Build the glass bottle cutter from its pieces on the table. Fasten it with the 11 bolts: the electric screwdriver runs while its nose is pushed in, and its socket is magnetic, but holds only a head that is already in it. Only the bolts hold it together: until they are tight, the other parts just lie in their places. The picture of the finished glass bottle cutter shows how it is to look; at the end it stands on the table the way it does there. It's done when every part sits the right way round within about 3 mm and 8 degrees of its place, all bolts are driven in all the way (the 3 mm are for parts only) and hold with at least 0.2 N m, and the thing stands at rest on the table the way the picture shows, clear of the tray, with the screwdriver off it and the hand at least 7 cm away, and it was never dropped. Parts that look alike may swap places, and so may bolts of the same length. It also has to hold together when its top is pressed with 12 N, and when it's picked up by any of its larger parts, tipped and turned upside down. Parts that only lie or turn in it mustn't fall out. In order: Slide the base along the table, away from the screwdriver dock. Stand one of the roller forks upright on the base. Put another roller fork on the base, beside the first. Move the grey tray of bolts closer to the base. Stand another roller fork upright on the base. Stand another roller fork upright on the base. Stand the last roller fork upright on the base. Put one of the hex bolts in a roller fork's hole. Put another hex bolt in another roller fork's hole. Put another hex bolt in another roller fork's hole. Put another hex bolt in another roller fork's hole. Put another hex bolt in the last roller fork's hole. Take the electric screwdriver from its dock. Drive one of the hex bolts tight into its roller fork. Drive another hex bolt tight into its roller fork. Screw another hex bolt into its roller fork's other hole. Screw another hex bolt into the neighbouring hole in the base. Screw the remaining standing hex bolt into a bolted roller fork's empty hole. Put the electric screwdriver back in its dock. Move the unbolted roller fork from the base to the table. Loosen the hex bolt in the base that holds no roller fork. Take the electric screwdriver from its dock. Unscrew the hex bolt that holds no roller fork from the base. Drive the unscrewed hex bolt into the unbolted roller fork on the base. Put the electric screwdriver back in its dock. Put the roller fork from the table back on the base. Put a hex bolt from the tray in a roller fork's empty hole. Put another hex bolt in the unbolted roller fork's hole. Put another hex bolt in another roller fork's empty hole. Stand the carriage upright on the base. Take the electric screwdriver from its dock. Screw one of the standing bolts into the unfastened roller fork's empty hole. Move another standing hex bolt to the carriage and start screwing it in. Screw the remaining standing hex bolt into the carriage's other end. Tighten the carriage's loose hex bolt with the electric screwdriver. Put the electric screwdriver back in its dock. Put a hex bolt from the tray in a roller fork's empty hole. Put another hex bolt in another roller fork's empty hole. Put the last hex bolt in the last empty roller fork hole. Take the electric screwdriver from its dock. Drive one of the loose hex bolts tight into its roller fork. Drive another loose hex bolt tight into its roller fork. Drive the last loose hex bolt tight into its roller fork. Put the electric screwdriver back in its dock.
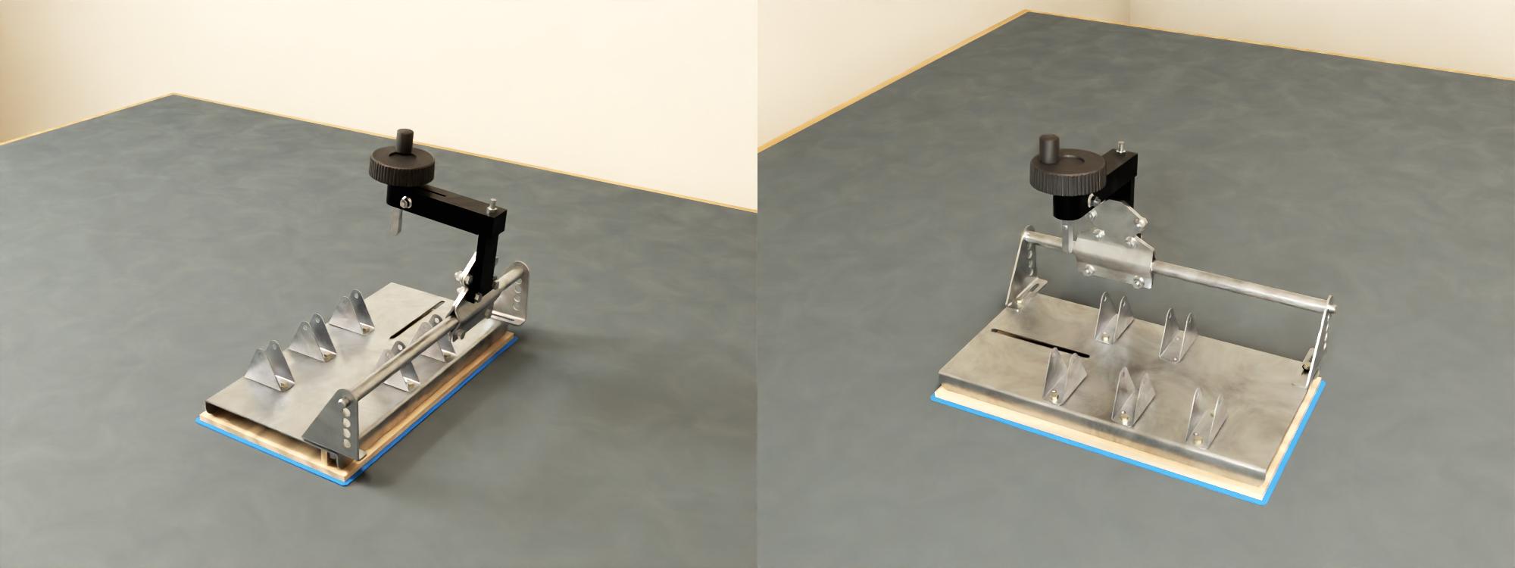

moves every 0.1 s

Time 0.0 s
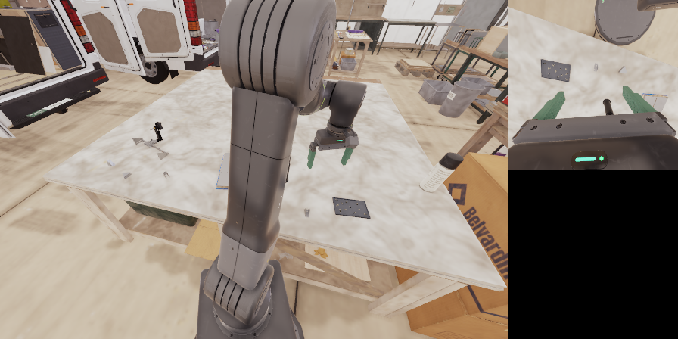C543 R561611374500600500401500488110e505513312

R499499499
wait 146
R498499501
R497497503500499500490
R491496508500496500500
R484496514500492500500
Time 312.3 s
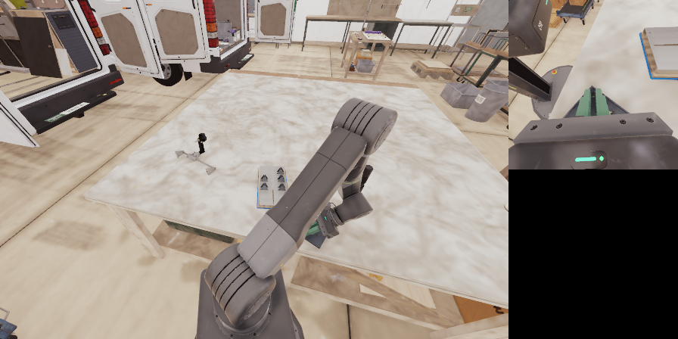C543 R548683350426567495493500600009e558557344

R499501500500500500497
hold
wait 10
R499499500
R498496500
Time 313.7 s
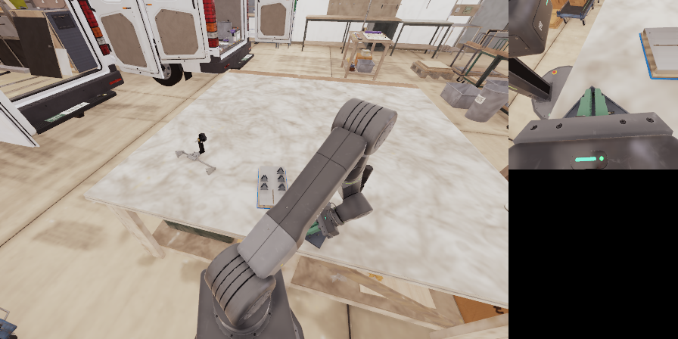C543 R548683350426567495493500600006e558557344

R496490502501500497500
R494485505501500494500
R490484509501501490500
R487487515501501486500
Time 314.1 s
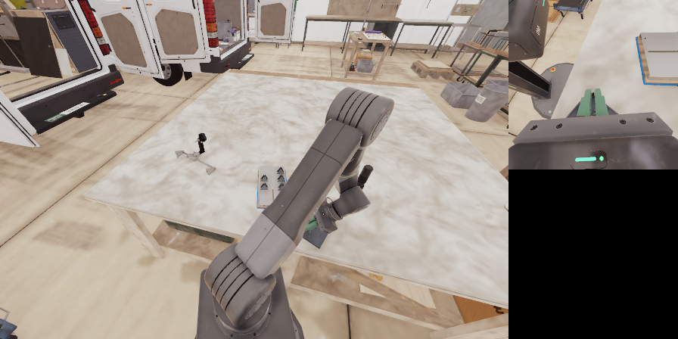C543 R545678352432573496493500600006e551549343

R484489519501501483500
R483490521501501481500
R482491522501502481500
R481490522501502480500
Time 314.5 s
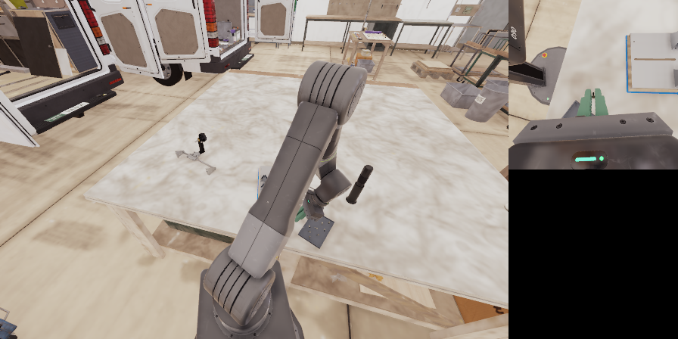C543 R539674361453588498495500600006e533537343

R481490522501501480500
R481492522501501480500
R482495522501502480500
R481496523501502480500
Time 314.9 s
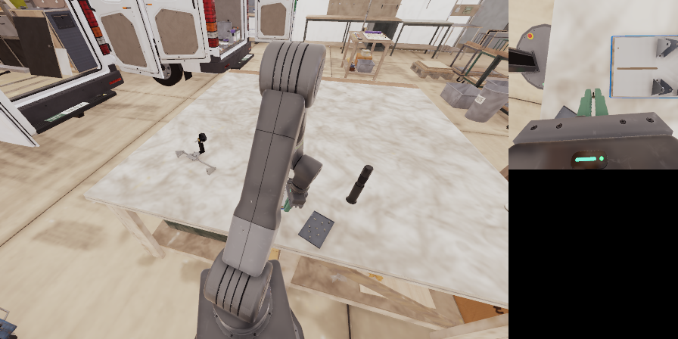C543 R531671371481598499497501600006e514529343

R481497523501501480500
R481497523501501480500
R481497522501502480500
R481496521500502480500
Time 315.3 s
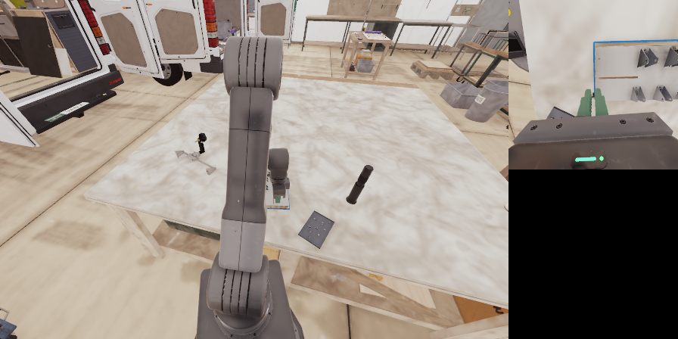C543 R524670380507600500499500600006e497529346

R480496521500502480500
R480496522501502480500
R481497523501501480500
R482499523501501480500
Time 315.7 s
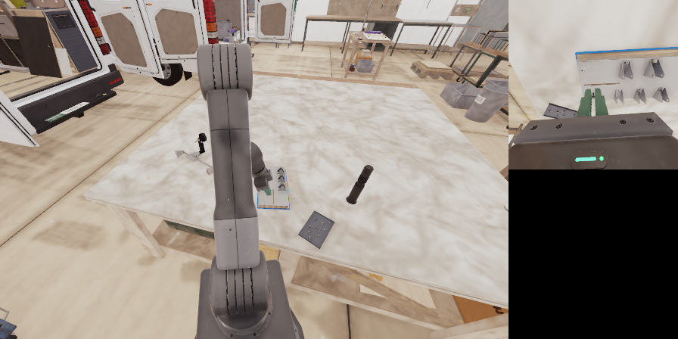C543 R515668391539592499501501600006e484533351

R481501523501502480500
R481502522500502480500
R481502521499501480500
R482502520499501480500
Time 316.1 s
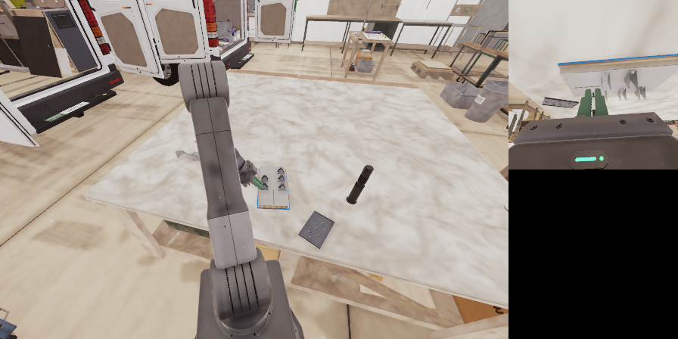C543 R507668401561579497505500600006e469542363

R484503518500501483500
R489505514500501487500
R495505508500501491500
R499504504
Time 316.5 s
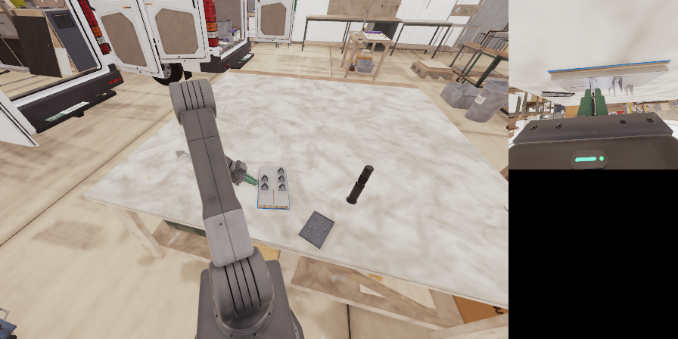C543 R502669408577563495507500600006e460553369

R501502501500500499500
hold
R501500499
hold
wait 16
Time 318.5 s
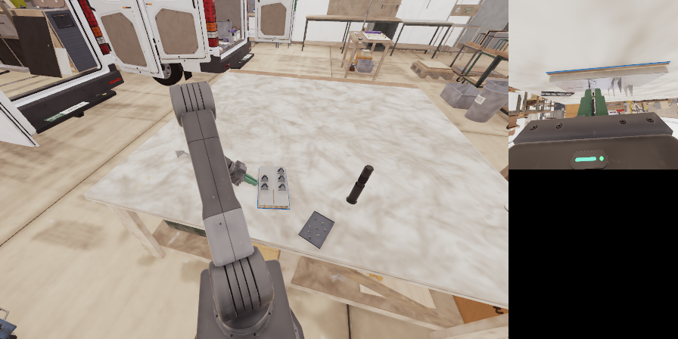C543 R502670409579561494507500600006e460554370

R501501499
R502504499
R505507499
R508511499
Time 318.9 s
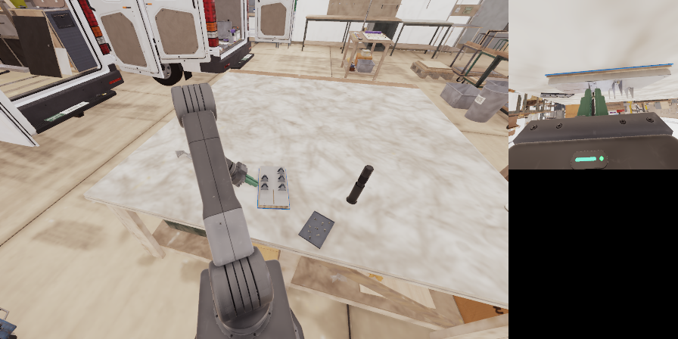C543 R503672409579561494507500600006e460555371

R509513498
R507512498
R505509498
R503505499
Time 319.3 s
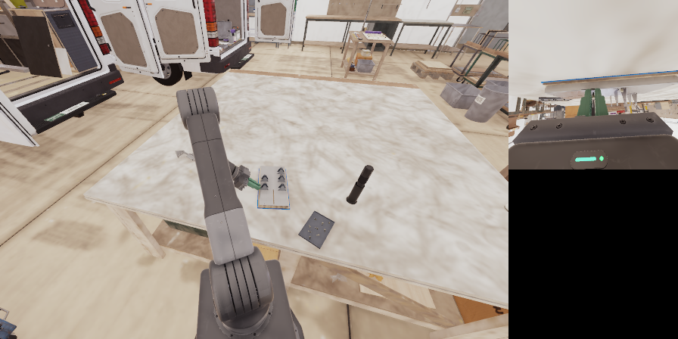C543 R506678408579561494507500600006e461559374

R502503498
R501502498
R501501498
R501501500
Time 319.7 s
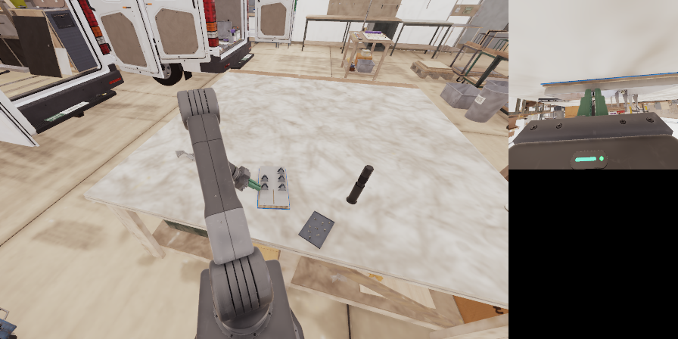C543 R506678408579561494507500600006e462559375

R501501501
R501501501500500500500
hold
R500500498
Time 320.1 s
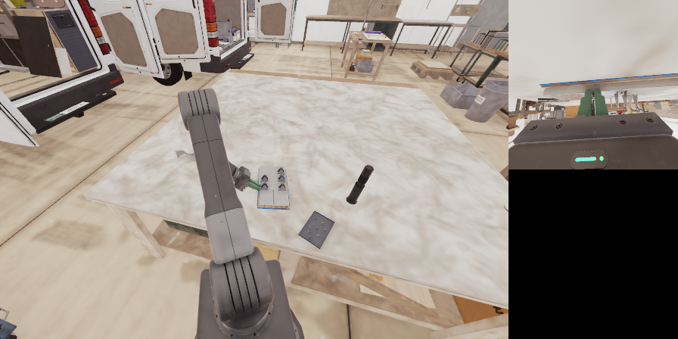C543 R506679409579561494507500600006e462560375

hold
hold
R499499499
R499499500
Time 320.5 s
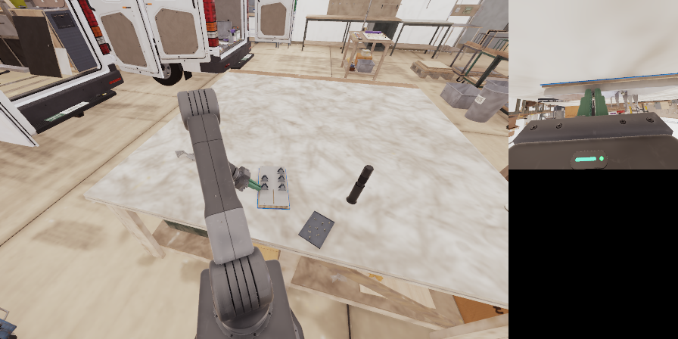C543 R506679408579561494507500600006e462560375

R500500501
hold
R500500499
R500500499
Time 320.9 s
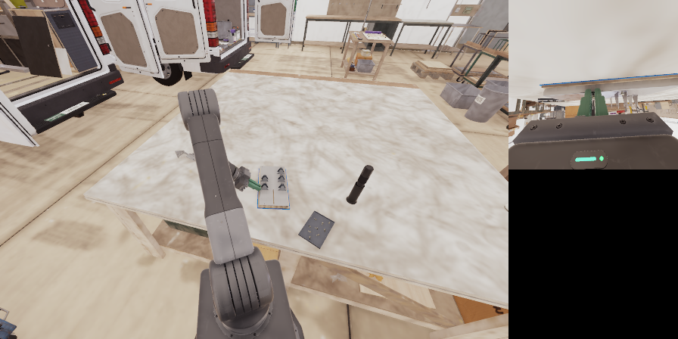C543 R506679408579561494507500600006e462560375

hold
hold
hold
hold
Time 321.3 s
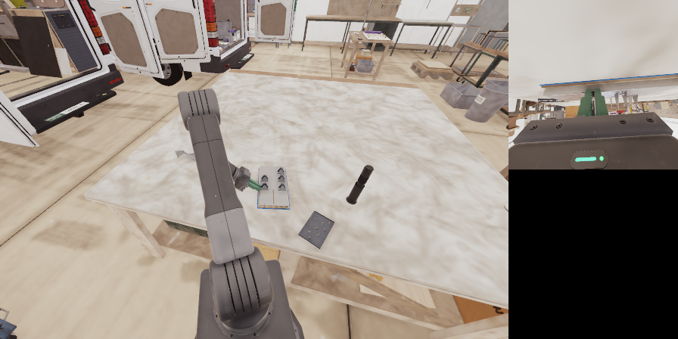C543 R506679408579561494507500600006e462560375

hold
hold
hold
hold
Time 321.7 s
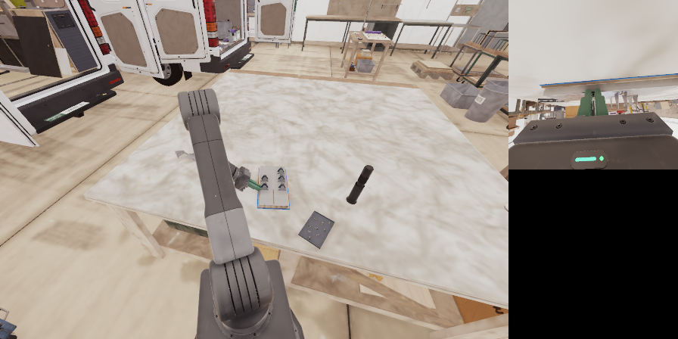C543 R506679408579561494507500600006e462560375

hold
hold
hold
R500499499500500500504
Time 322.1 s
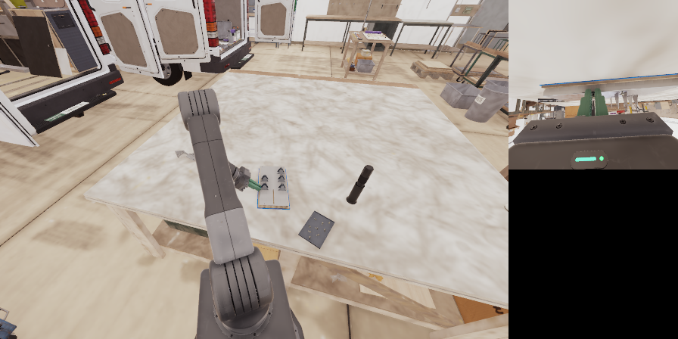C543 R506679408579561494507500600006e462560375

hold
hold
hold
R499498499
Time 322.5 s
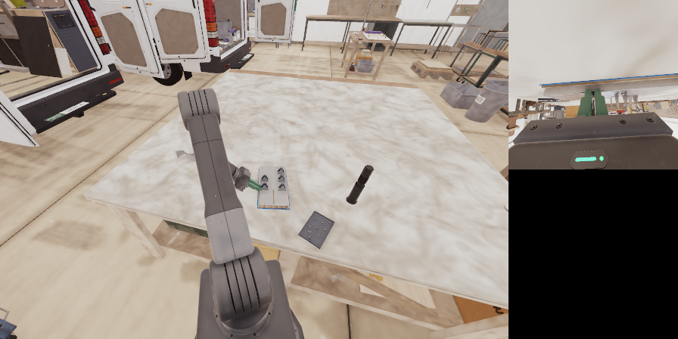C543 R506679408579561494507500600006e462560375

R496495499
R494492499
R494490499
R495491499
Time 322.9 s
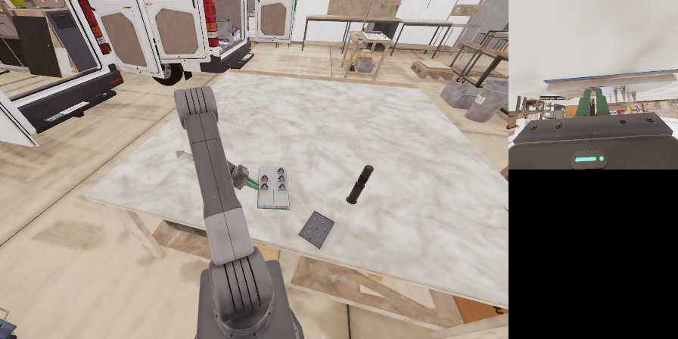C543 R504676408579561494507500600010e461558373

R497494499
hold
hold
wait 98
R501497499500499501500
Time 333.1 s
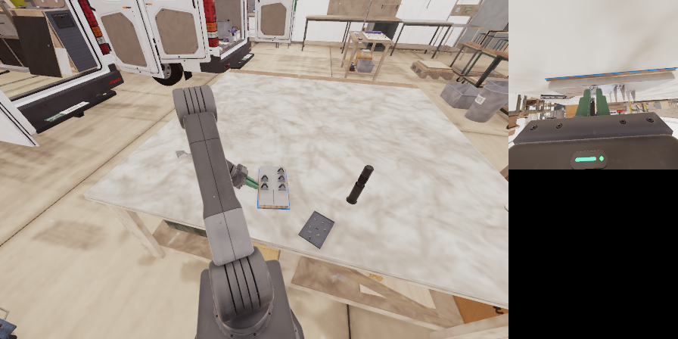C543 R503675408579561494507500600010e460557373

R503494498500498502506
R508490495500496505500
R513488491500493509500
R518485488500489514500
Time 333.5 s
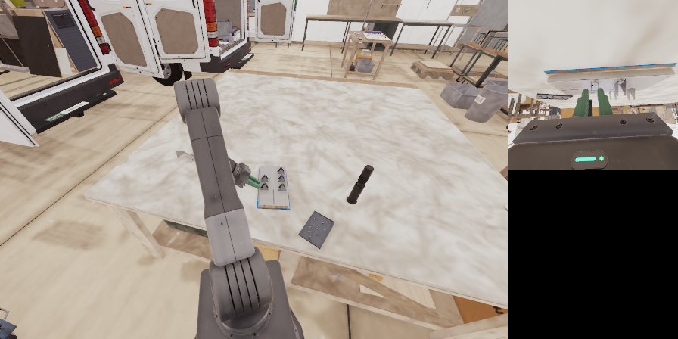C543 R506671406575566499501501600016e465550368

R521485486499486517500
R522484484498485518500
R521485483497484519500
R522485483495484519500
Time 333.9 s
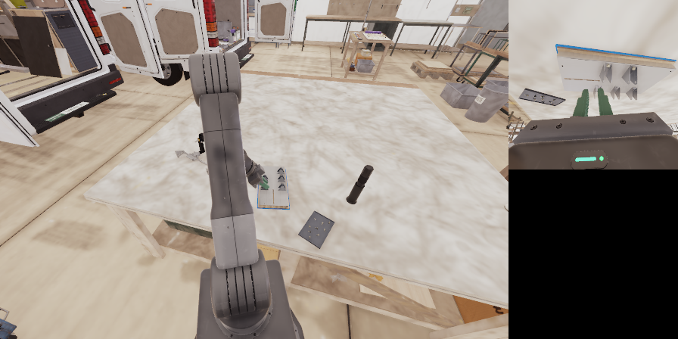C543 R514666401557581510482501598016e480534356

R523486483494485518500
R522490483494486516500
R521494483494487515500
R521497482493487514500
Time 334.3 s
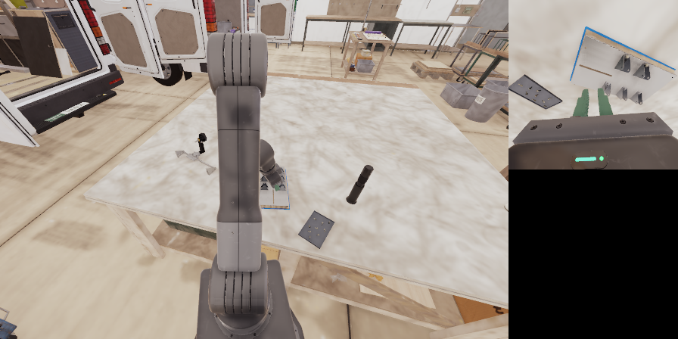C543 R525662392528595513457500590016e494526343

R521499481492486513500
R522501479491485513500
R524501477489485514500
R526500477488485514500
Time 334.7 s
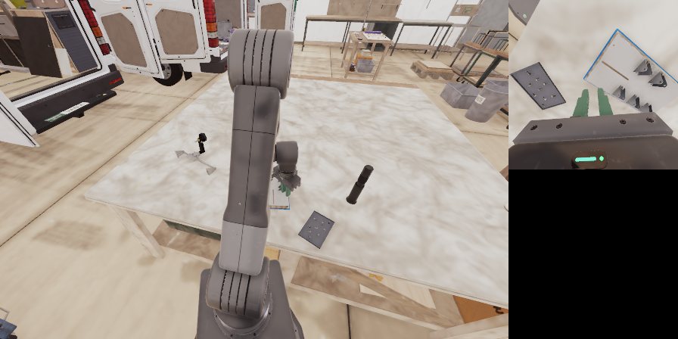C543 R535662383507600505439501579016e504525339

R526500477488485514500
R526500477487484513500
R525500477486484512500
R524503478485485511500
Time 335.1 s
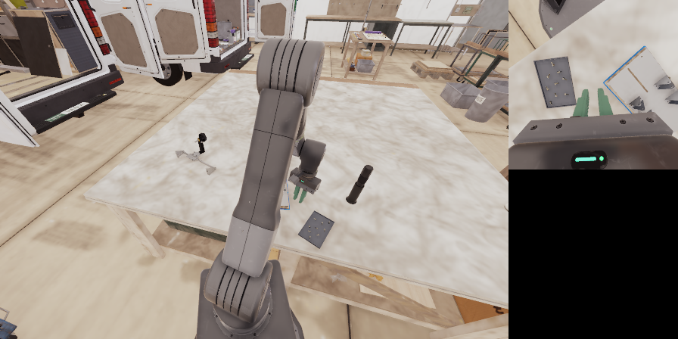C543 R546662374488598486423500564016e516529342

R523507478485485510500
R523511478484485509500
R523514479484485508500
R523516480484485508500
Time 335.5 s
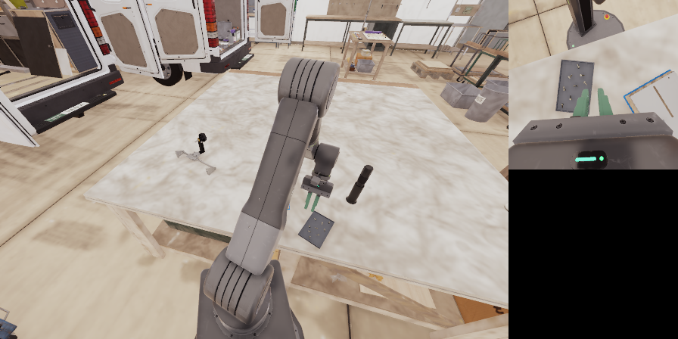C543 R556667365480590461411500545016e527539350

R524517480483485507500
R525516479483486505500
R524514479484486504500
R521513481486487503500
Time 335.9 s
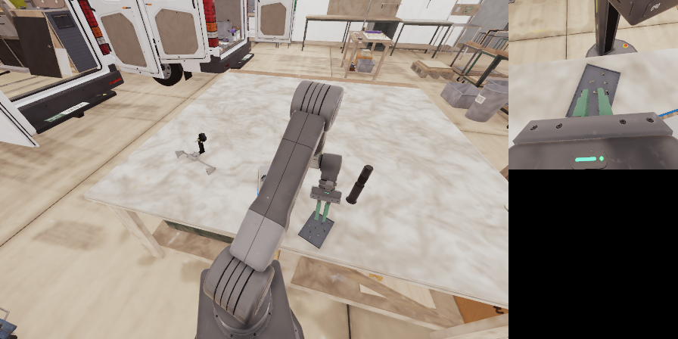C543 R565673357482577439404500528016e536553359

R517515485489490502500
R511514490493494501500
R505510495497497500500
R501505498499498500500
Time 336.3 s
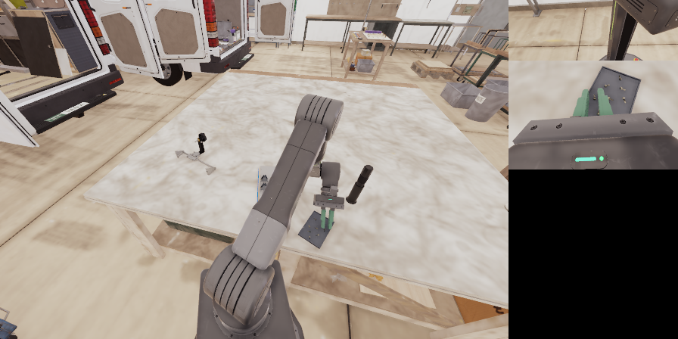C543 R572679352488567427401500516016e540562364

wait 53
R499499499500500500497
hold
hold
hold
hold
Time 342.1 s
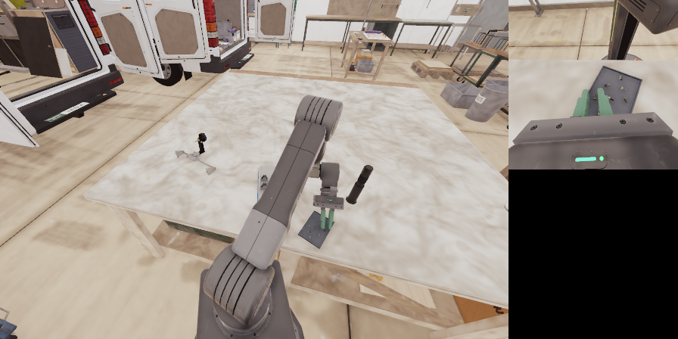C543 R572680352489567426401500515016e540563364

hold
hold
hold
hold
R499502499
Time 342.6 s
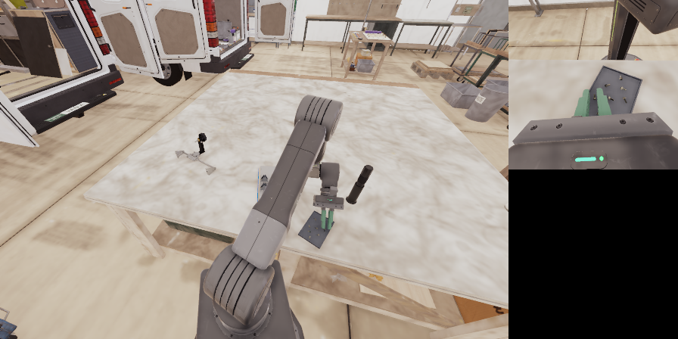C543 R572680352489567426401500515013e540563364

R499505499
R498507500500500500503
R498507500
R498505499
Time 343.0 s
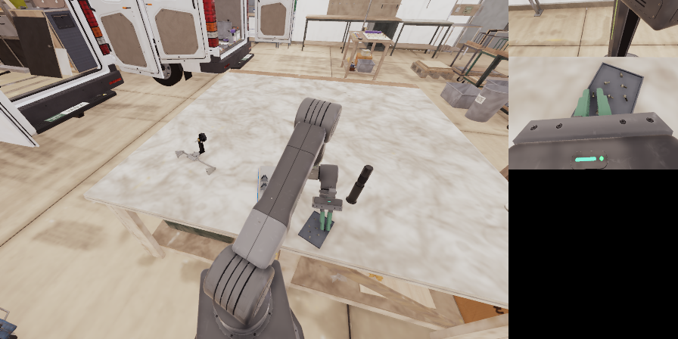C543 R571683352489567426401500515013e541565365

R499503499
R499501499500500500497
hold
hold
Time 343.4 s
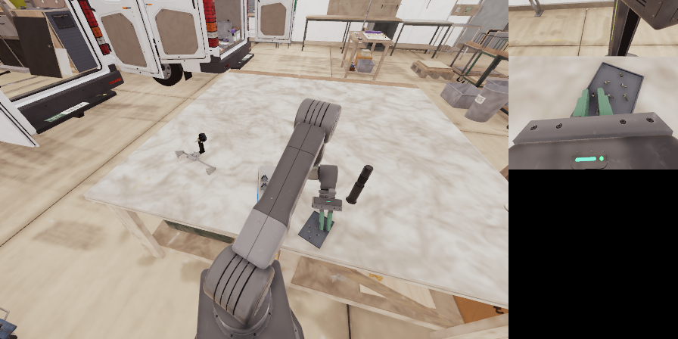C543 R571683352489566426401500515013e541565366

hold
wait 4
R499501499501501500503
hold
hold
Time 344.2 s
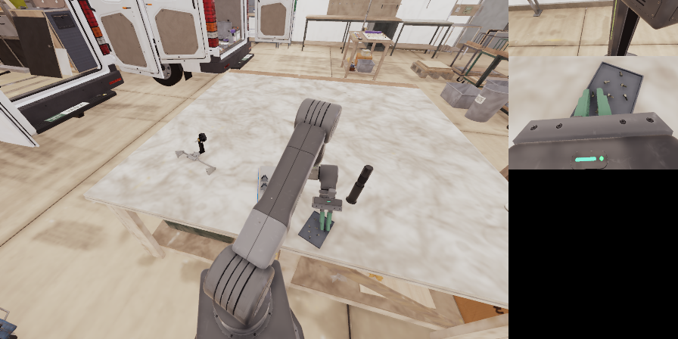C543 R571683353488567426401500515013e541565366

R499501498
R499501498500500500497
hold
hold
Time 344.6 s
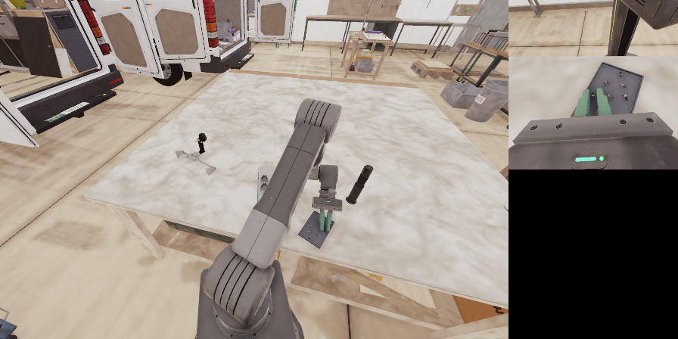C543 R571683352489566426401500515013e541565366

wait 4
R499501499501500500503
R499501499501500500497
hold
R499501498500500500497
hold
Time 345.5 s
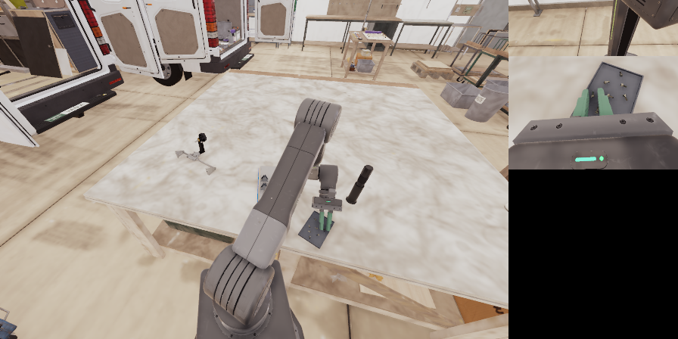C543 R571683352489567426401500515016e541565366

hold
R499501499501500500497
R499501499501500500497
hold
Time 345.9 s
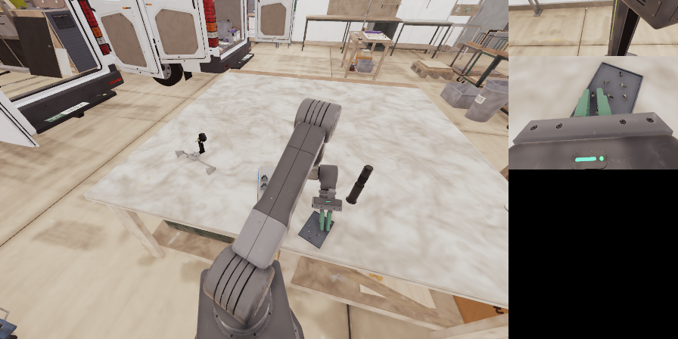C543 R571683353489567426401500515013e541565366

hold
R500501498500500500497
hold
R499501499501500500497
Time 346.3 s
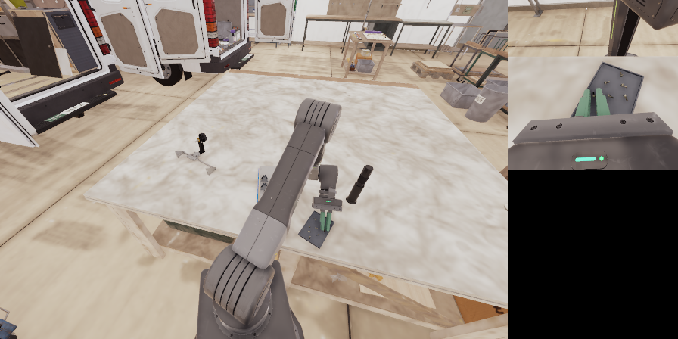C543 R571683352489567426401500515008e541565366

R499501499
R499499499500500500500
hold
R500499499500500500497
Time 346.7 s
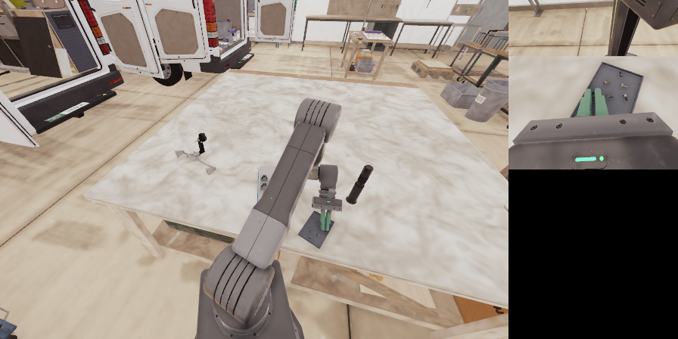C543 R571683352489567426401500515006e540565366

hold
hold
R499500499500500500507
hold
R499498499500500500507
